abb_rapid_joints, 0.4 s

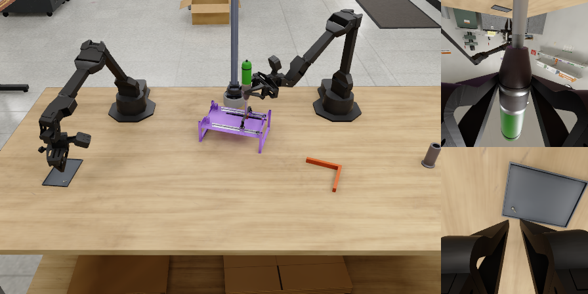R joints -15 32 73 -4 75 -114, 538 -614 70, -2 -6 -100, -99 -16 3, 15. L joints 64 2 132 1 -48 0, 279 32 235, 45 -89 8, 89 45 -1, 36. Camera 1519 -42 956, -78 -1 -63, -1 100 -1
T_ROB_R: MoveAbsJ [-15.3,31.9,73.0,-3.6,75.1,-113.9], vmax, fine, tool0;
T_ROB_R: g_MoveTo 14.9;
T_ROB_L: MoveAbsJ [63.7,1.8,131.7,0.9,-47.8,-0.3], vmax, fine, tool0;
T_ROB_L: g_MoveTo 36.2;

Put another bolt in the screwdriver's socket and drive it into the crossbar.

T_ROB_R: MoveAbsJ [-17.7,35.5,74.5,0.0,70.2,-116.0], vmax, fine, tool0;
T_ROB_L: MoveAbsJ [63.7,1.9,131.8,0.8,-48.1,-0.3], vmax, fine, tool0;
T_ROB_L: g_MoveTo 26.0;
